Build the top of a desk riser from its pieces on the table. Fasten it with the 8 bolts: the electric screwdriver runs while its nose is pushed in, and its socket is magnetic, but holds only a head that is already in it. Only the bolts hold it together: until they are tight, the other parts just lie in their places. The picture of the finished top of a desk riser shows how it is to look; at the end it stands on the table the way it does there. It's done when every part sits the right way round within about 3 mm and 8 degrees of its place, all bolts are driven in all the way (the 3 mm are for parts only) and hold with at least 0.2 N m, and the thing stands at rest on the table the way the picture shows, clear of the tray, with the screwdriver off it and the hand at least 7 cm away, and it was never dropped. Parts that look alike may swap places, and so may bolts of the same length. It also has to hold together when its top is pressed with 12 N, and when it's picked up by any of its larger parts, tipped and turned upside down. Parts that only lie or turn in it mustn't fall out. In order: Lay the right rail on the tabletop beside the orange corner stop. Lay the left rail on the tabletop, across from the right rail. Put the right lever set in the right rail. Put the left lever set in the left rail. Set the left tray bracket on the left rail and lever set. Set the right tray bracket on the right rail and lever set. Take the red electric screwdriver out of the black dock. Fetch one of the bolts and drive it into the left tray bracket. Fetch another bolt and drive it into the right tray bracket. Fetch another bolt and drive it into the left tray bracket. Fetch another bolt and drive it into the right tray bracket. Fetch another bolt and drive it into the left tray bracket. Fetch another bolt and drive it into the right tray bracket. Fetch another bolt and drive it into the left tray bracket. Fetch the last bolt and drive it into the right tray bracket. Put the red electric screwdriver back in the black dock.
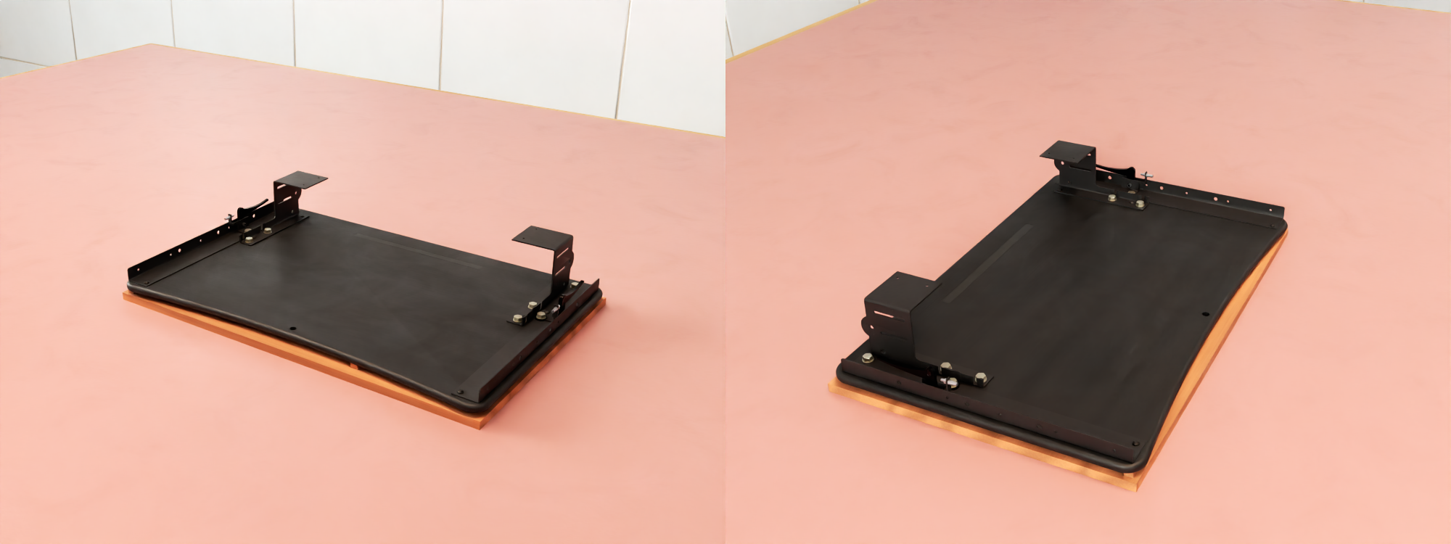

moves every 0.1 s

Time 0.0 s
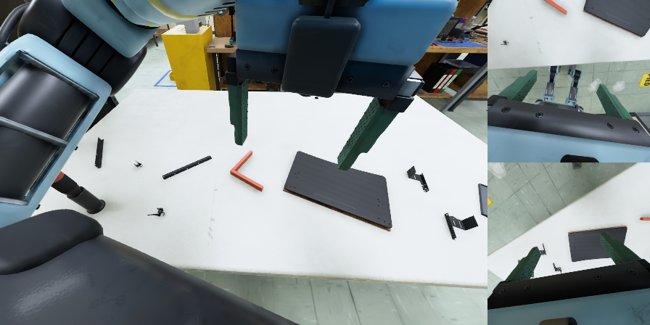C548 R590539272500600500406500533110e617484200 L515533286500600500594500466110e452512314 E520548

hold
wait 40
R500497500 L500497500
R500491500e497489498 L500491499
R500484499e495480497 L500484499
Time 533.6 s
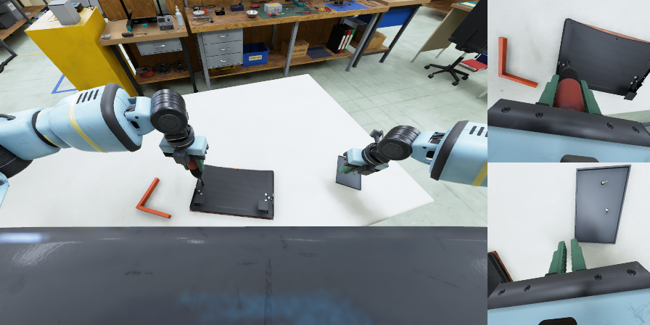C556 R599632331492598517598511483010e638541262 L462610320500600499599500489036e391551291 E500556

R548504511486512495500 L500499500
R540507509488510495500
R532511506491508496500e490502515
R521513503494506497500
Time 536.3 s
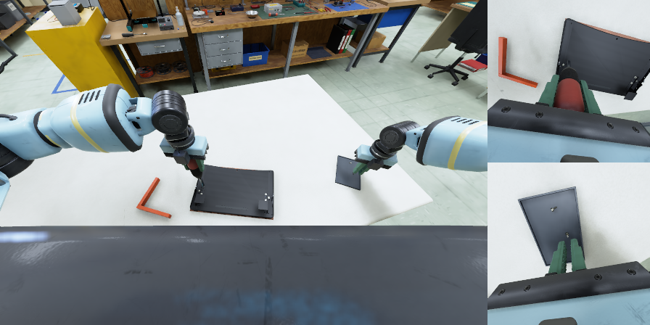C556 R617642335500600500594500467010e632546272 L462611320500600499599500489036e391551292 E500556

R500509500 L498501497
R500511500500501500500 L498502497
R500511500
R500508500 L500500499
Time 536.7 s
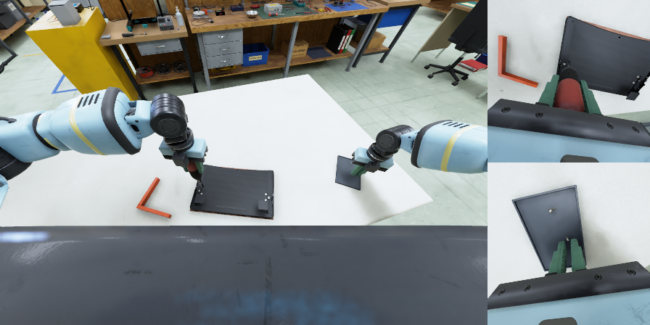C556 R617646335500600499594499466010e631548273 L461612319500600499599500489036e390552291 E500556

R500505500 L500500500
R500503500 L499501500
hold
L499500500
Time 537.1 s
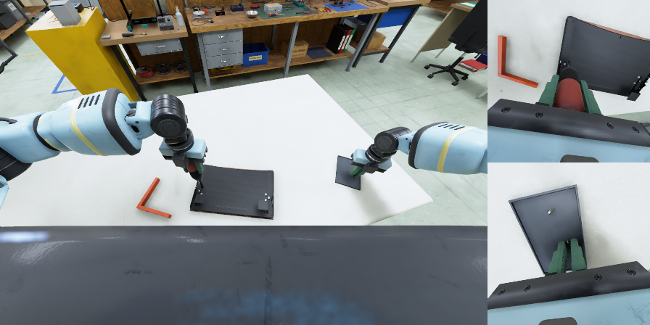C556 R617648335500600500594499466010e631549273 L461612319500600499599500489036e390552291 E500556

L500499500
L501499500
hold
L500499501
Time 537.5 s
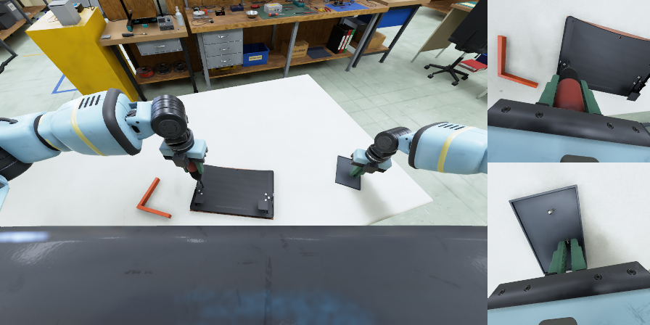C556 R617648335500600500594499466010e631549273 L461612319500600499599500489036e390552291 E500556

L499500500
hold
L500501499
hold
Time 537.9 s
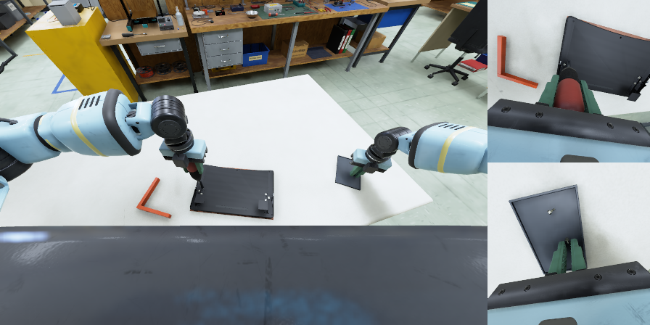C556 R617648335500600500594499466010e631549273 L461613319500600499599500489036e390552291 E500556

L501501500
hold
L500500500
hold
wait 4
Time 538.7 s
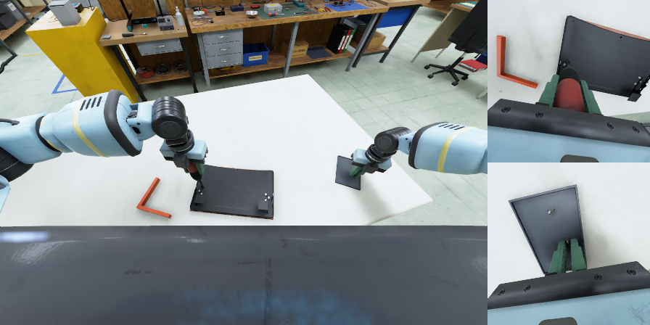C556 R617648335500600500594499466010e631549273 L461613319500600499599500489036e390552291 E500556

R500502500 L500501500
R500504500500500500497 L500502500
R500503500 L500503500
R500502500500500500490 L500504500
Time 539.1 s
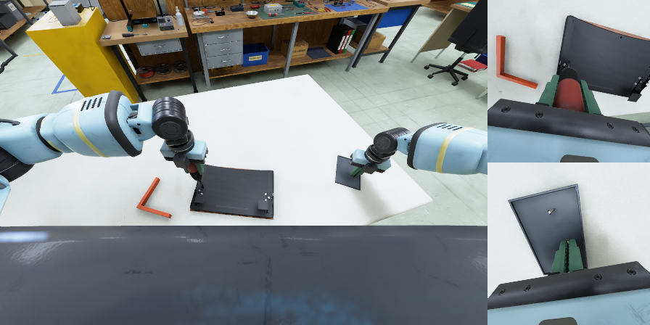C556 R617649335500600500594500466002e631549274 L461614319500600499599500489036e390553291 E500556

L500505500
R501502499500500500500 L500505500
hold
hold
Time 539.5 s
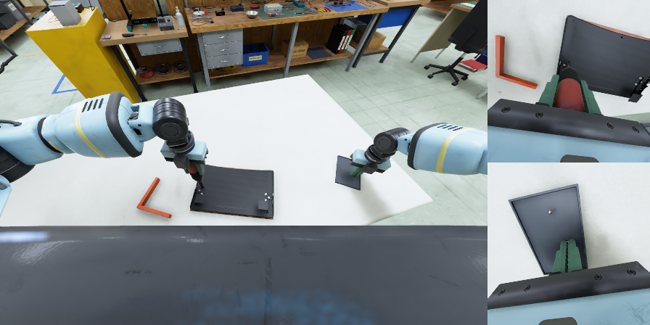C556 R617649335500600500594500466002e631549274 L461614319500600499599500489036e390553291 E500556

hold
hold
L500504501
hold
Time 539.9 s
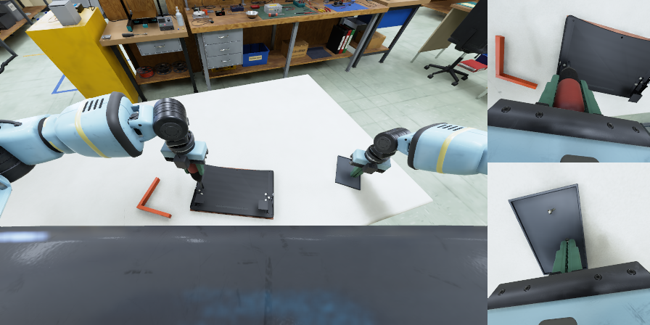C556 R617649335500600500594500466002e631549274 L461615319500600499599500489036e390553291 E500556

hold
hold
R501501500
R501500500
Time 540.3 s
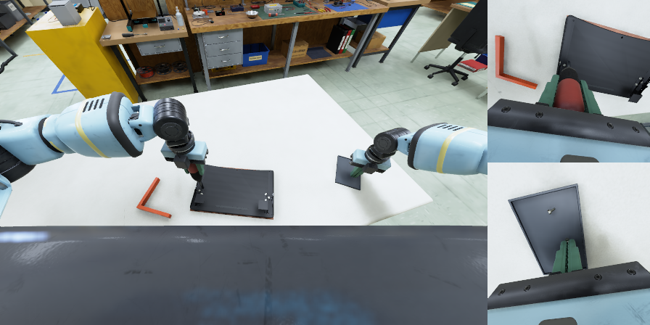C556 R617649335500600500594500466002e631549274 L461615319500600499599500489036e390553291 E500556

R501495500
R501488500
R500480501
R500475501e505486494
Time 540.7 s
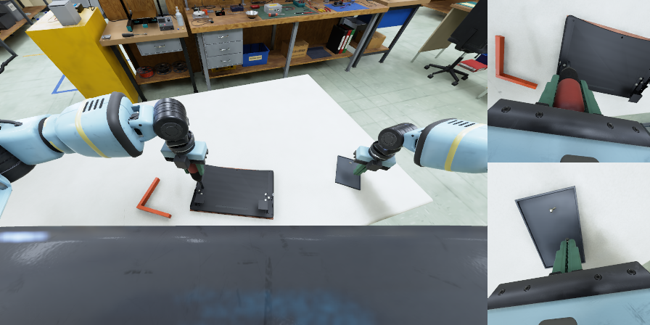C556 R617642335500600500594500466002e632547272 L461615319500600499599500489036e390553291 E500556

R500473501 L500504500
R500476500
R500482500
R499488500
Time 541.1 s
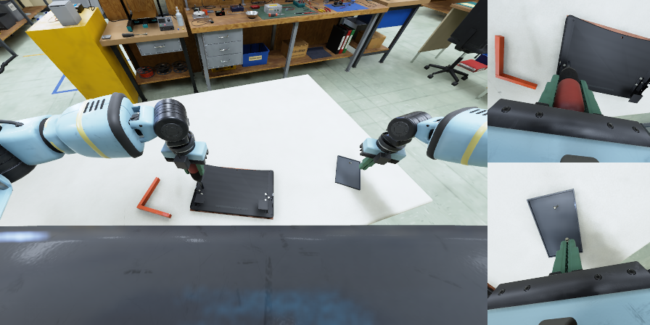C556 R617634335500600500594500466002e634543269 L461615319500600499599500489036e390553291 E500556

R499494500 L500504501
hold
hold
R500500501
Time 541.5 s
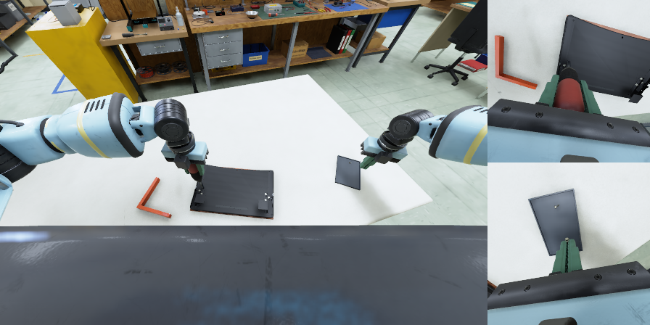C556 R617632335500600500594500466002e635542269 L461615319500600499599500489036e390553291 E500556

hold
hold
hold
hold
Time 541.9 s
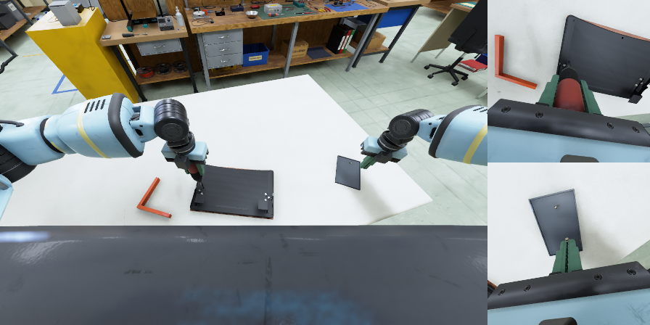C556 R617632335500600500594500466002e634542269 L461615319500600499600500490036e390554291 E500556

hold
hold
hold
hold
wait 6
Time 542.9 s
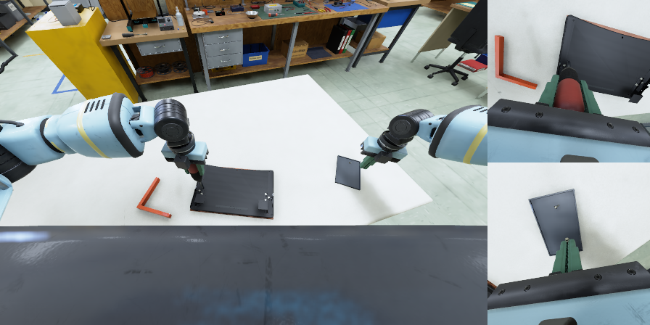C556 R617632335500600500594500466002e634542269 L461615319500600499599500489036e390554291 E500556

R498500500
R493500499501498501500
R484500498502495501500
R472499496504493501500e500496500
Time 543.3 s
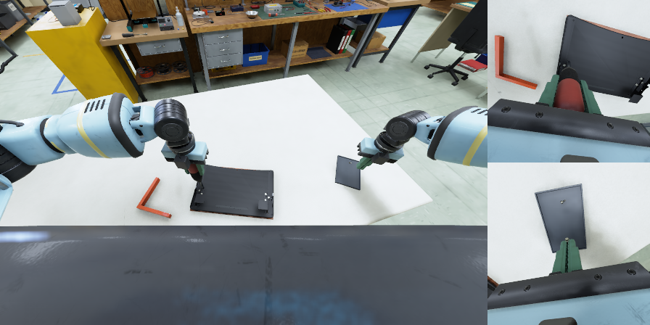C556 R613632335499600501595501469002e635542268 L461615319500600499599500489036e390554291 E500556

R461498495505490501500
R454498494506488501500
R450500493506487502500
R450500493506486502500e495499509
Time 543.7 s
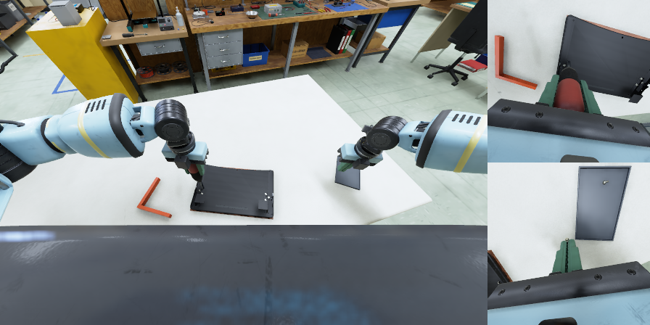C556 R591631332496599511599505489002e634541270 L461615320500600499599500489036e390554291 E500556

R450500494507486502500 Le499500501
R448500493507486502500
R448499493507486502500
R449500493506486502500
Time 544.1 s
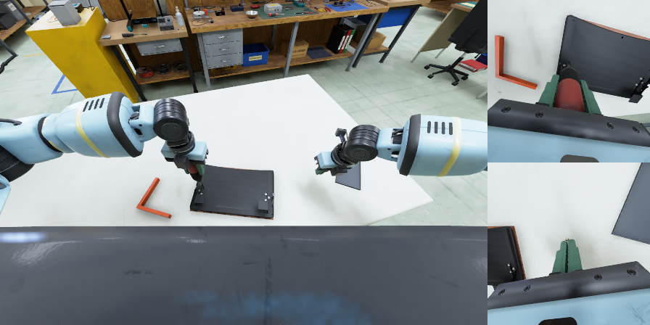C556 R568631328491597520599507512002e630541276 L461615319500600499599500489036e390553291 E500556

R449499494506486502500e482502520
R447499493507486502500
R447498493507486502500
R448498493507486502500
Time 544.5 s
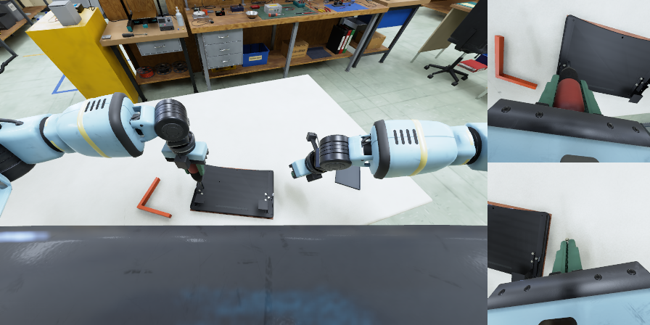C556 R545630325483595527594507534002e621543285 L461615320500600499599500489036e390553291 E500556

R448497494507486502500e472505524
R448500493507486501500
R447500493507486501500
R446498493507486502500
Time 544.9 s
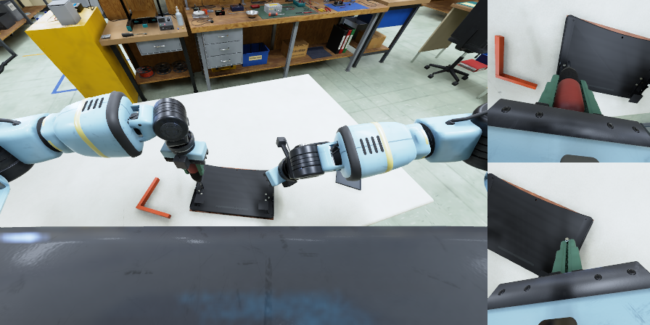C556 R525629322476592532586505551002e607545295 L461614319500600499599500489036e390552291 E500556

R448499493506487502500
R452501493506488502500
R459504494506489502500
R469509496504491501500
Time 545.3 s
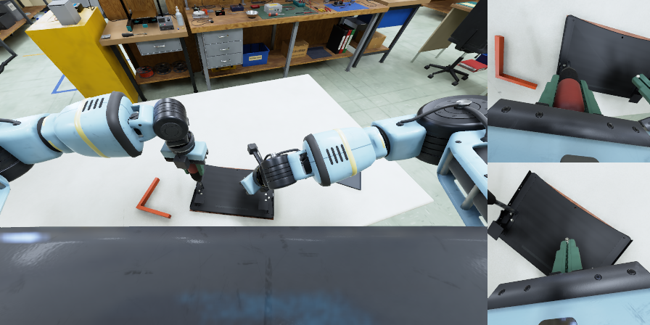C556 R502630318466587535573501568002e592550302 L461614319500600499599500489036e390552291 E500556

R479514498502494501500
R489519500
R495522501
R498520502501500500500
